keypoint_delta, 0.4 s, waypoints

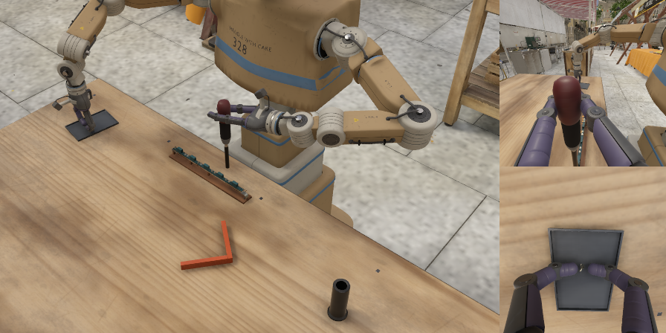R -551 1174 1500, 0 100 0, -62 0 79, 14, tips 0 -15 130, 0 15 131. L -78 905 1233, -82 12 56, 56 -3 83, 14, tips 0 -7 150, 0 -38 157. Base. Camera 1178, -1 67 74, 100 1 0

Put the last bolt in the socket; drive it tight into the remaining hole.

R504493502502499497497499504t500500500i500500500 L500499500493502488508501511t503449458i497563483 B500500500
